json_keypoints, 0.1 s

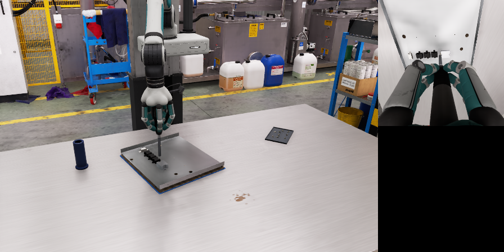R 664 -220 172, 1 2 -100, 71 -71 -1, 22, tips 0 -20 146, 20 -5 146, 11 16 146, -10 15 146, -18 -5 146. Base. Camera 1704 -528 650, -85 35 -40, 38 93 0
{"arm": {"points": [662.7, -222.7, 292.3, 649.1, -205.1, 172.5, 678.9, -234.9, 172.2], "thumb": [0.0, -19.7, 146.1], "index": [19.6, -5.1, 146.4], "middle": [11.1, 15.8, 146.3], "ring": [-10.3, 15.1, 145.6], "little": [-17.6, -5.2, 146.0]}, "base": [0.0, 0.0, 0.000]}

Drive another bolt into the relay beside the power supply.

{"arm": {"points": [662.7, -222.7, 293.0, 648.5, -204.4, 173.2, 679.7, -235.7, 172.9], "thumb": [0.0, 12.7, 121.7], "index": [-22.0, 6.8, 107.9], "middle": [-13.8, -19.5, 107.6], "ring": [13.7, -19.3, 108.2], "little": [23.1, 7.5, 108.1]}, "base": [0.0, -0.2, 0.000]}
